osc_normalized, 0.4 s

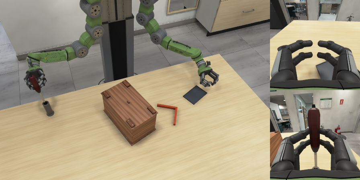R 436 -623 1034, 100 -1 8, 0 -100 -3, 18, tips 18 -18 145, 18 16 145, -18 16 145, -18 -18 145. L 652 425 859, 97 0 -26, 0 -100 0, 12, tips 18 14 131, 18 -14 130, -18 -14 130, -18 14 130. Base. Camera 1420 -403 1988, -61 23 -76, 34 94 0

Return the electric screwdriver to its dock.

[-0.006, 0.006, -0.150, 0.000, 0.000, 0.000, 0.96, 0.000, 0.000, 0.000, 0.000, 0.000, 0.000, 0.000, 0.000, 0.000, 0.000, 0.000, 0.000, 0.000, 0.000, 0.000, 0.000, 0.000, 0.000, 0.82, 0.000, 0.000, 0.000, 0.000, 0.000, 0.000, 0.000, 0.000, 0.000, 0.000, 0.000, 0.000, 0.000, 0.000, 0.000]
